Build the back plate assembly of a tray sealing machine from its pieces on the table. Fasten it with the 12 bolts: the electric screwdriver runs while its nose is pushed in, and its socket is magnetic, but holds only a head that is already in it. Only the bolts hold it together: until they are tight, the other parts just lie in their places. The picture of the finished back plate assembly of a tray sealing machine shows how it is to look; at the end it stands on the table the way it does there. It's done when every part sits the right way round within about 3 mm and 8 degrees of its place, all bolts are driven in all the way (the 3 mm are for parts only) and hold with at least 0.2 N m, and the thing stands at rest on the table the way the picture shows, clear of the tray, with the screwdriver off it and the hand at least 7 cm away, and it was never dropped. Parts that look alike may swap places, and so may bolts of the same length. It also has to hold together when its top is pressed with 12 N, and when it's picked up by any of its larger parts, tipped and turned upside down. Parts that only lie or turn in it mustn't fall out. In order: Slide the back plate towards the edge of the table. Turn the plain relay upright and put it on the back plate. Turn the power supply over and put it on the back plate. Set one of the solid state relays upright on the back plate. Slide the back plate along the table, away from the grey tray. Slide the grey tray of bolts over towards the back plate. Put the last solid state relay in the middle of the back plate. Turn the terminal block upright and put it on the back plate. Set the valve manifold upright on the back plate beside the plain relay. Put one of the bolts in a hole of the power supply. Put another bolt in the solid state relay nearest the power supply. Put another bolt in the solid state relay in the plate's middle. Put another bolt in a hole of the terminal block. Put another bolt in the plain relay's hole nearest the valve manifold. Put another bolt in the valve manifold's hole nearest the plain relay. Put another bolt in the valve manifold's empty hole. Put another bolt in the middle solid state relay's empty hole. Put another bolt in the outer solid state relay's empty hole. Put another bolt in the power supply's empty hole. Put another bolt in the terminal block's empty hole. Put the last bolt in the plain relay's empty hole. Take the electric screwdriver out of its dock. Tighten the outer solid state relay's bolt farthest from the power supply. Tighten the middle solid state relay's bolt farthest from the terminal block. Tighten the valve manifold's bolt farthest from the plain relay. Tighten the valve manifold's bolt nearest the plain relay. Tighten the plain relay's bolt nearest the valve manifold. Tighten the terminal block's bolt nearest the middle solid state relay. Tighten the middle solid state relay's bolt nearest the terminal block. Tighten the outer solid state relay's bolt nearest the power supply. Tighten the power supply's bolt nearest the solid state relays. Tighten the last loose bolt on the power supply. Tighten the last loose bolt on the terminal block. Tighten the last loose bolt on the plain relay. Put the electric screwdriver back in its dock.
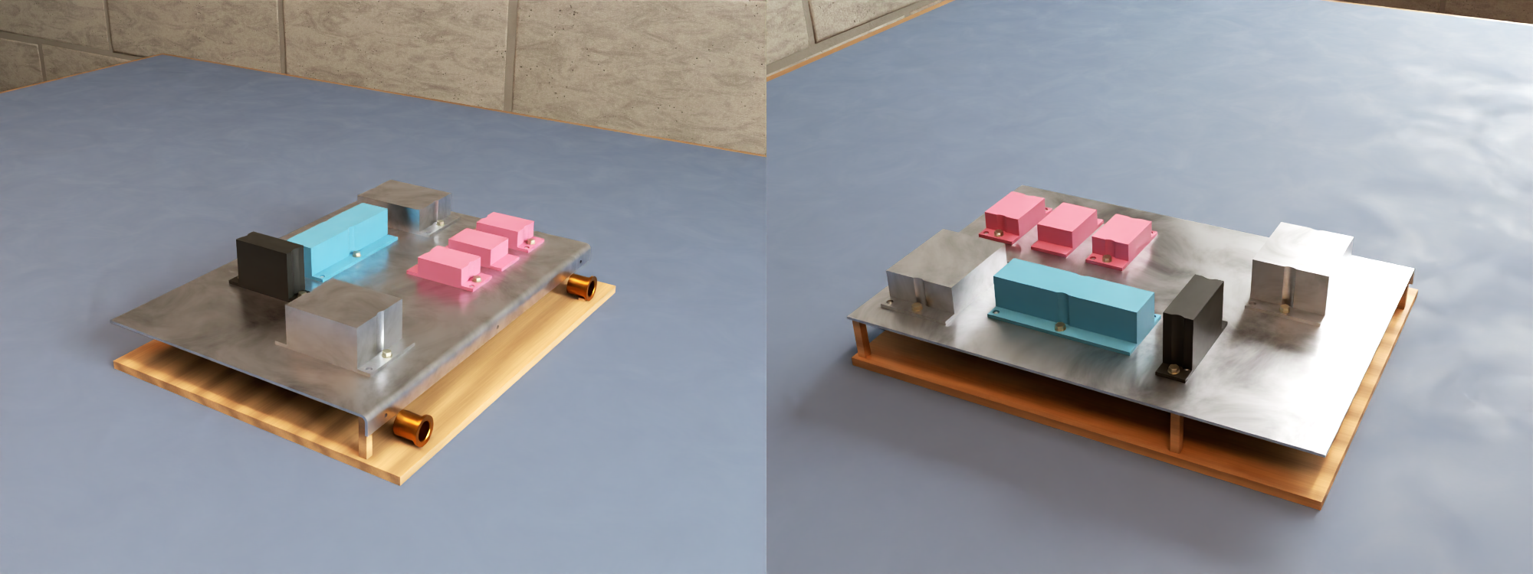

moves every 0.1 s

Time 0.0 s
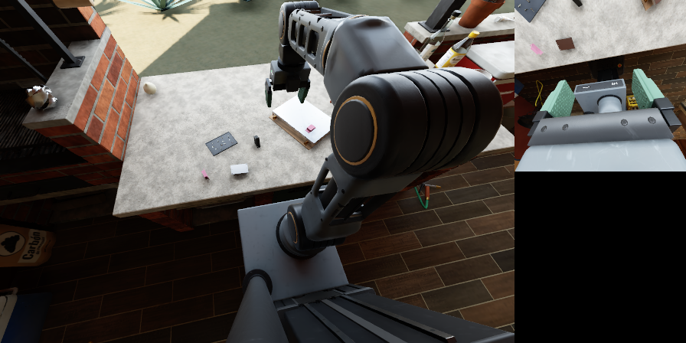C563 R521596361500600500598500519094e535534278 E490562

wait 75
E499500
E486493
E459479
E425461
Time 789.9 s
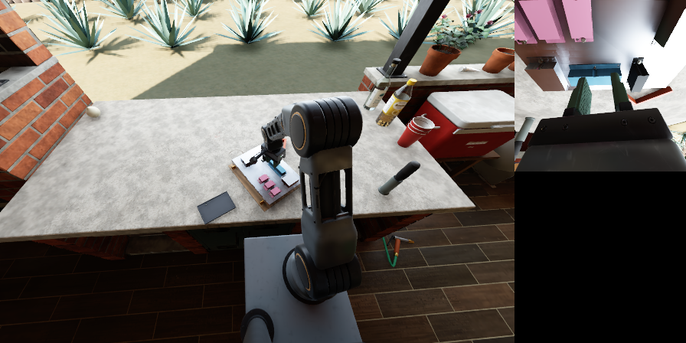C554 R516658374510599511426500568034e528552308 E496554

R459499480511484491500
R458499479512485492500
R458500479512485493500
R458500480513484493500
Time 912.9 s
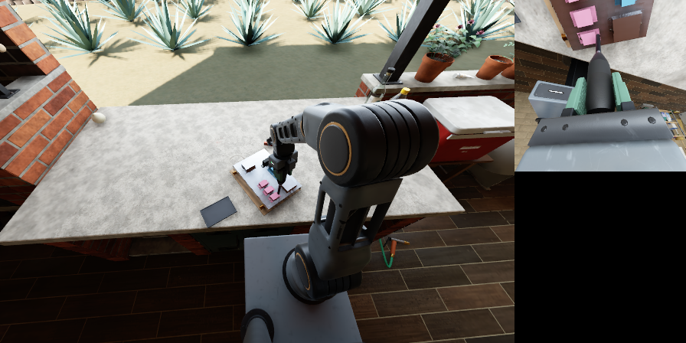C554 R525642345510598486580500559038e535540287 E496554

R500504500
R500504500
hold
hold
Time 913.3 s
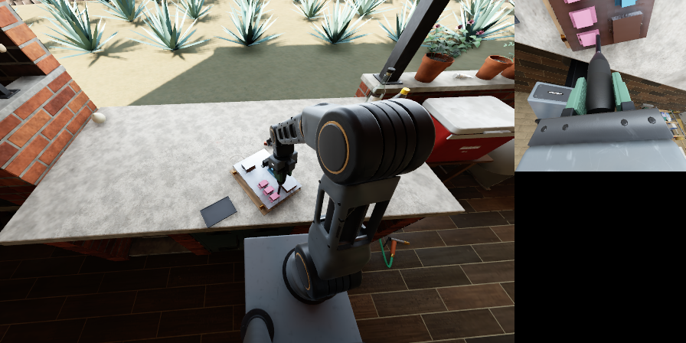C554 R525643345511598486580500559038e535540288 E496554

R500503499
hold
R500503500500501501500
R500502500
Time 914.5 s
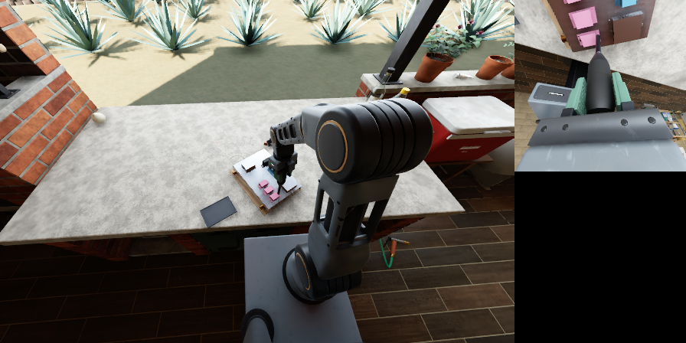C554 R525644345510598486581500559038e534541289 E496554

R500503500
hold
hold
R500503499
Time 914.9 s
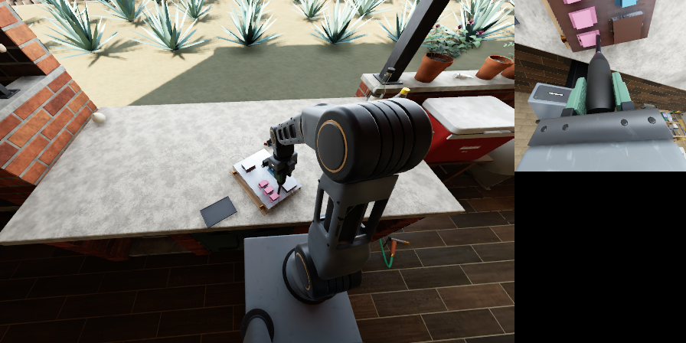C554 R525644345510598486581500559038e534541289 E496554

hold
hold
R500503500
hold
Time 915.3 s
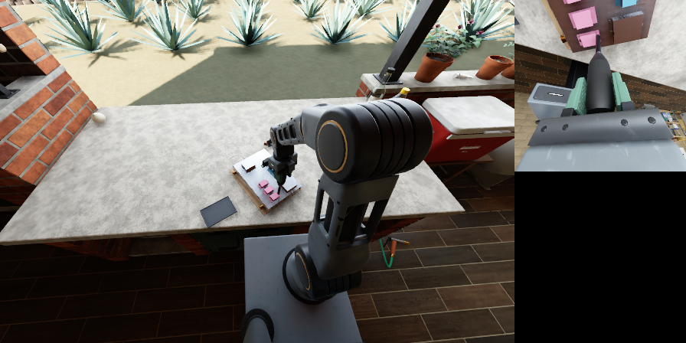C554 R525644345510598486581500559038e534541289 E496554

hold
R500503500
hold
hold
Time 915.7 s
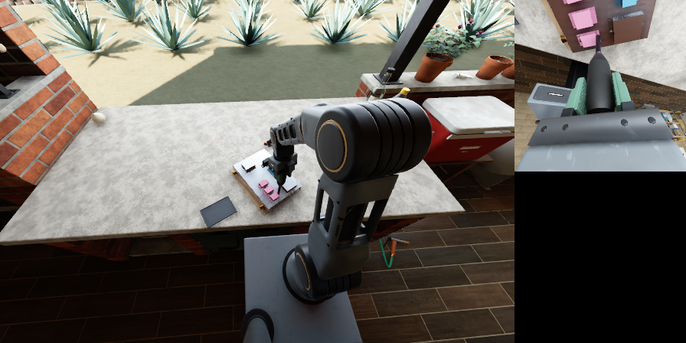C554 R525644345510598486581500559038e534541289 E496554

R500503500
hold
hold
R500503500
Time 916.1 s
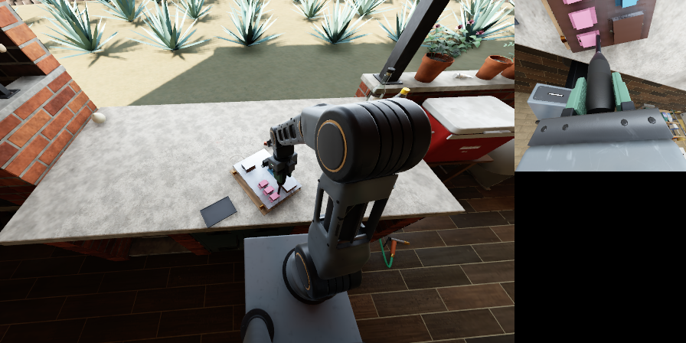C554 R525645345510598486581500559038e534541289 E496554

hold
R500504500
hold
R500503500
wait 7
R500502500
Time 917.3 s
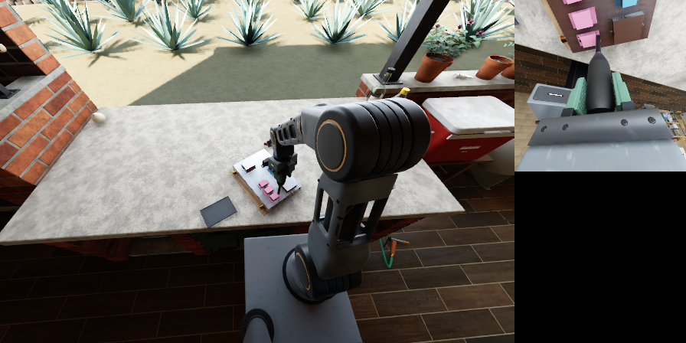C554 R525645345510598486581500559038e534541289 E496554

R500501500
R500500500
R500497500
R500494500
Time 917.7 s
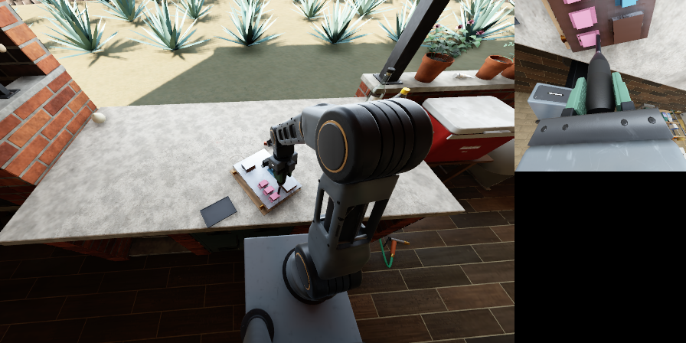C554 R526644345510598486581500559038e535541288 E496554

R500492500
R501489500
R502491501
R502493502
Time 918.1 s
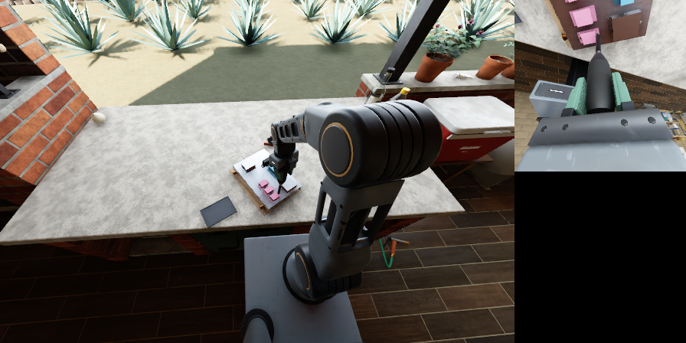C554 R526641345510598486581500559038e535540287 E496554

R503494503
R506495505
R509496509
R509497510
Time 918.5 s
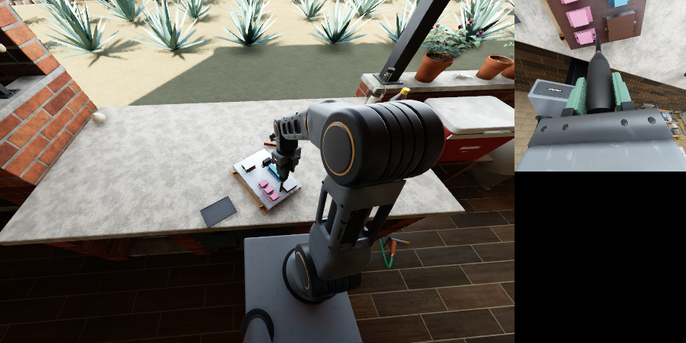C554 R528639348510598486581501559038e536540287 E496554

R508499508
R506500505
R503500503
R501499501
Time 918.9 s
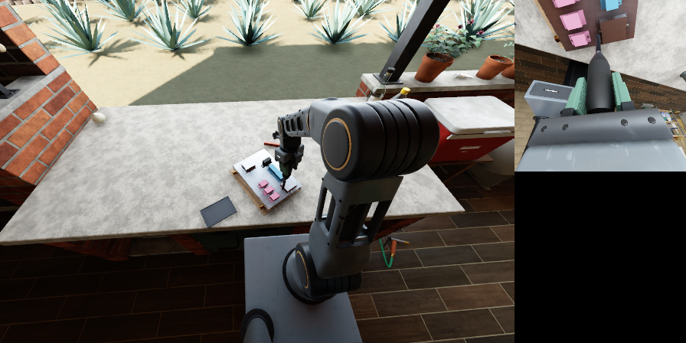C554 R531639350510598486581501559038e536541289 E496554

hold
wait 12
R501500501
R502502502
R502503503
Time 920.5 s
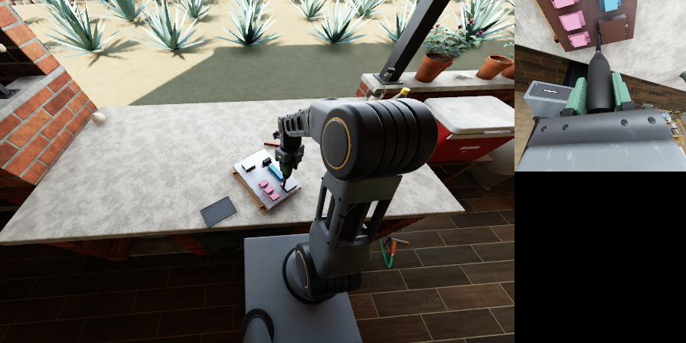C554 R531639351510598486581500559038e536541290 E496554

R501504502
R500504500
R500504500
R500504500
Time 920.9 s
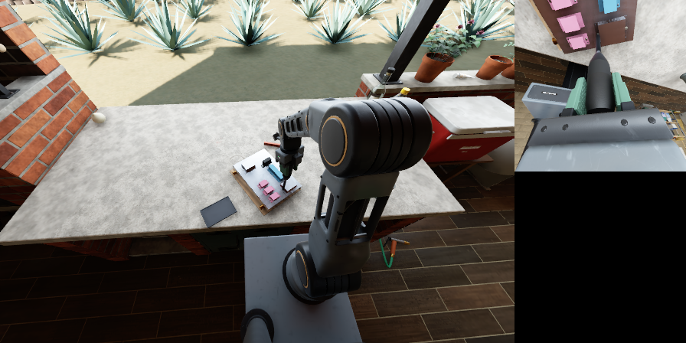C554 R532642351510598486581500559038e536541291 E496554

R500504500
R500503500
R500504500
hold
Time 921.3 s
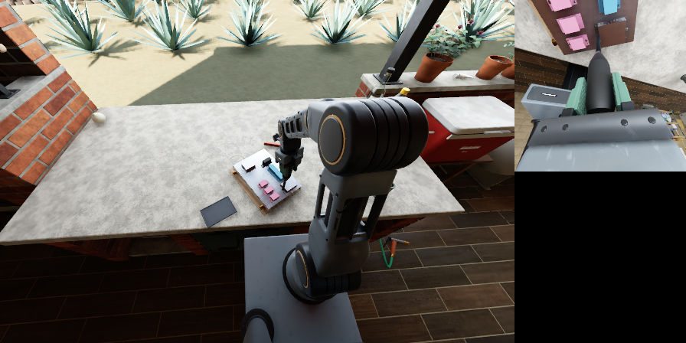C554 R532643351510598486581501559038e536542292 E496554

hold
R500503499
hold
R500503500
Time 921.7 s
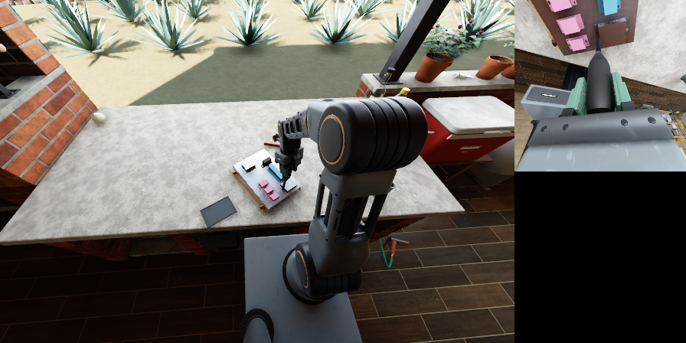C554 R531643351510599486581500559037e536542292 E496554

hold
R500503500
R500503499
hold
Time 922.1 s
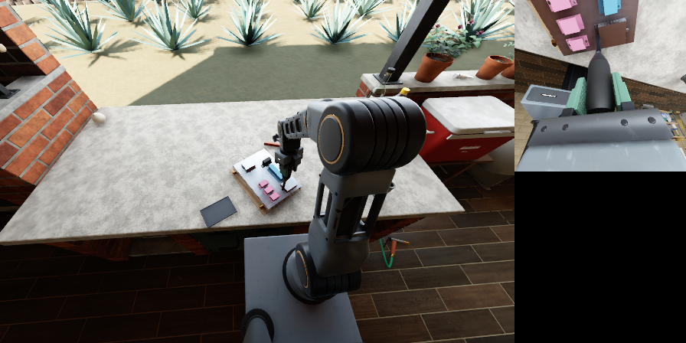C554 R531643351510598486581500559037e536542293 E496554

R500503499
R500504500
hold
hold
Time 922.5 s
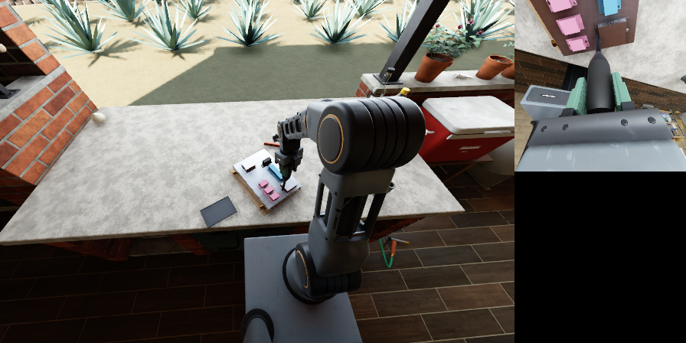C554 R531644351510598486581500559037e536542293 E496554

hold
hold
R500504499
hold
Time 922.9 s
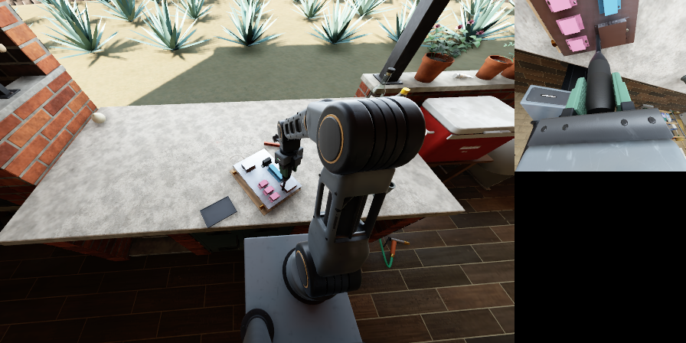C554 R531644351510598486581500559037e536542293 E496554

hold
hold
hold
hold
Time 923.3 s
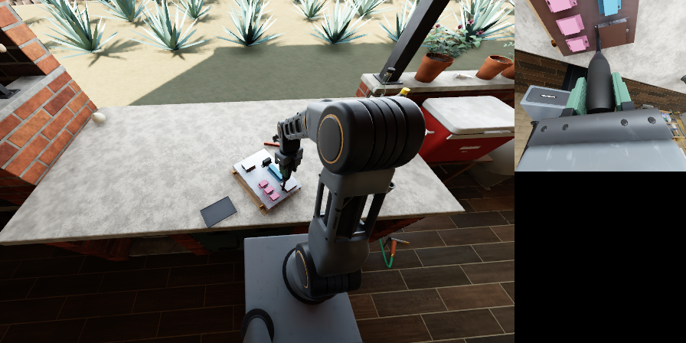C554 R531644351510599486581500559037e536542293 E496554

R501504500
hold
hold
R500503499
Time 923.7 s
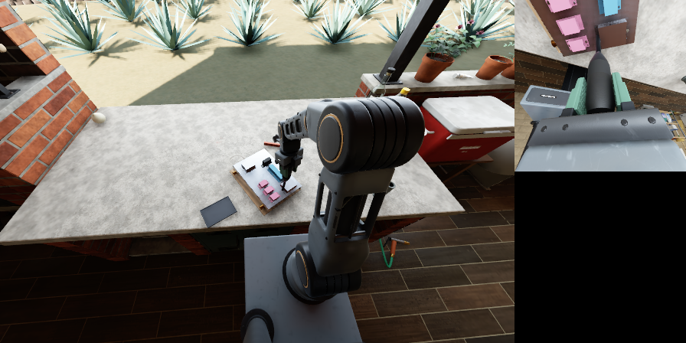C554 R532644351510599486581501559037e536542293 E496554

hold
hold
hold
R500504500
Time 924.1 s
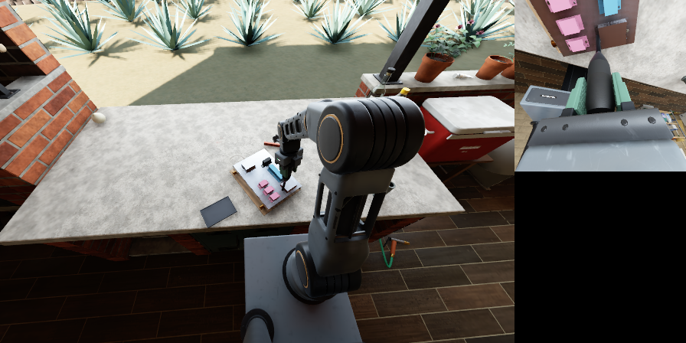C554 R531644351510599486581500559037e536542293 E496554

hold
hold
hold
hold
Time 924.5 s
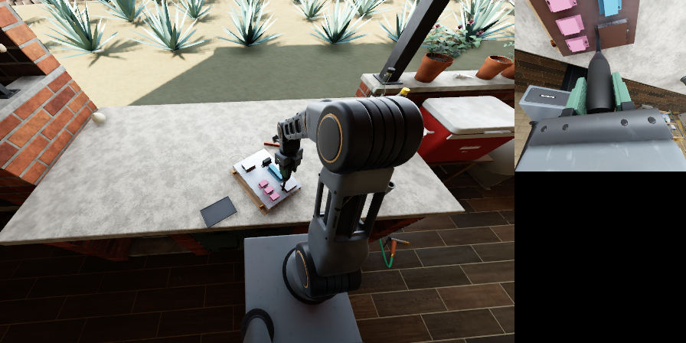C554 R531645351510598486581500559037e536542293 E496554

hold
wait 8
R500502499
R500500499
R501498499
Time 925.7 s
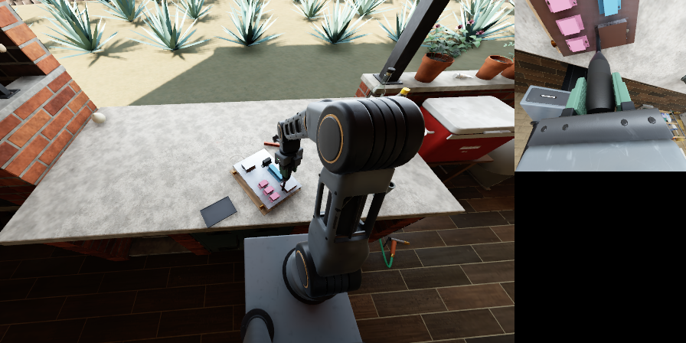C554 R531644351510599486581500559037e536542293 E496554

R501496500
R500493499
R499490499
R498490498
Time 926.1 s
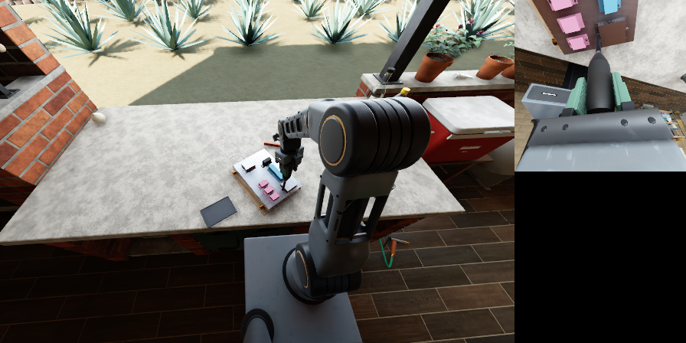C554 R531642351510598486581500559037e536541291 E496554

R498493499
R499493500
R501492501
R505488503
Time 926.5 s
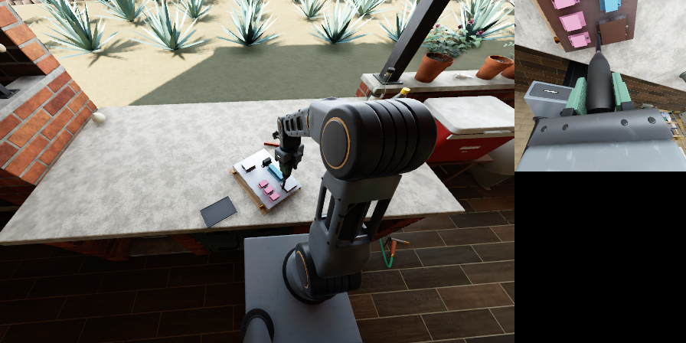C554 R531639351510598486581500559037e536541289 E496554

R510485507
R517486512500499500500
R523491516
R526498518
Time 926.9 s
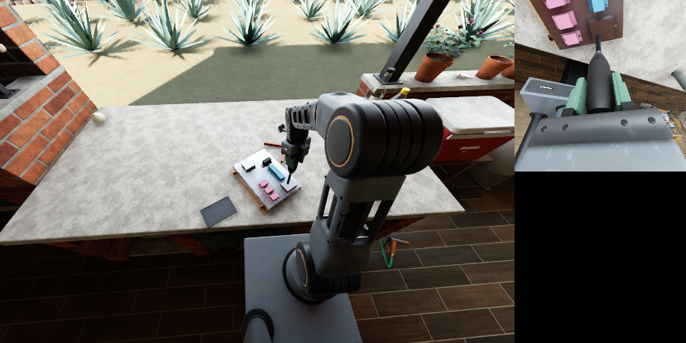C554 R536634355510598486580501559037e538541290 E496554

R525505517
R520509513
R513510509
R506509504
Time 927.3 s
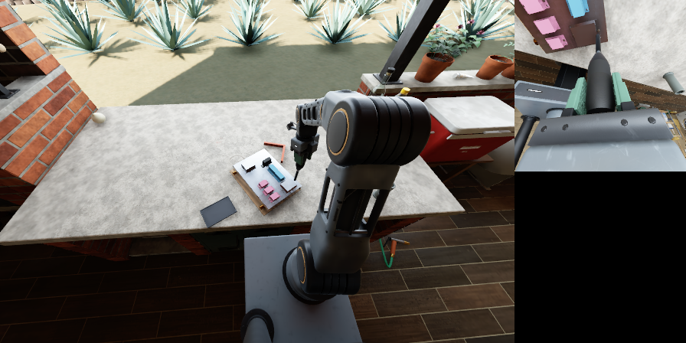C554 R546637361510598485580501559037e540544296 E496554

R502506501
hold
hold
hold
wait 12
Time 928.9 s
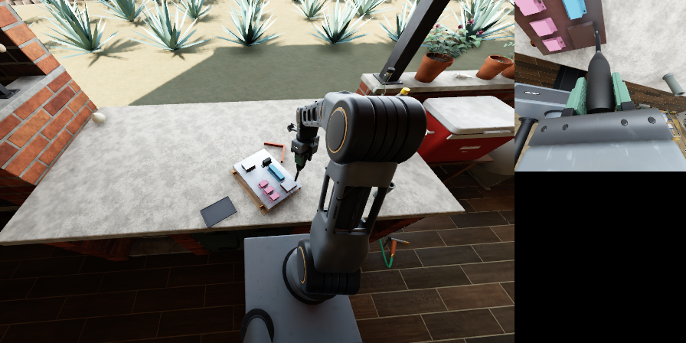C554 R547639362510598486580501559037e541544298 E496554

R498501500
R496504501
R497505501
R499504500
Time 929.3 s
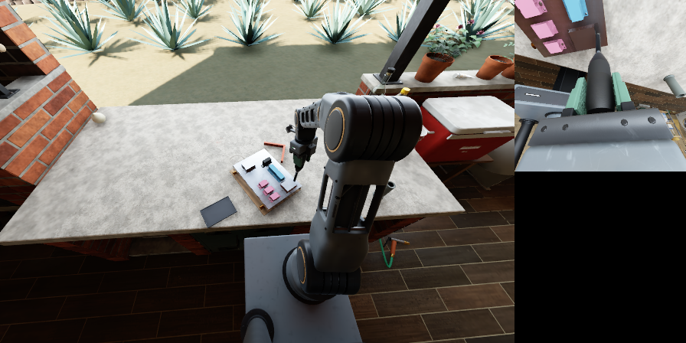C554 R546641362510598485580501559037e540545299 E496554

R501503499
R500504500
R500504500
R500504500
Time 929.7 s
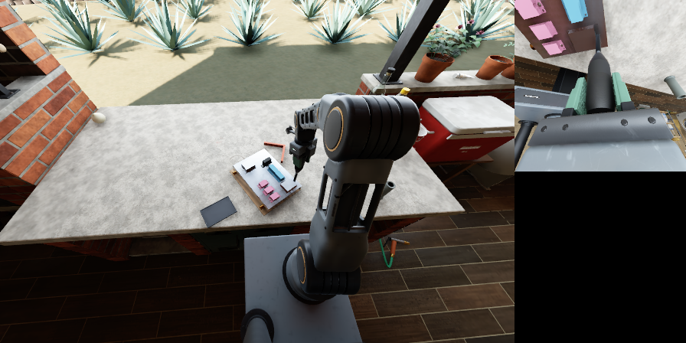C554 R546642362510598486580500559037e540545300 E496554

R500505500
hold
hold
hold
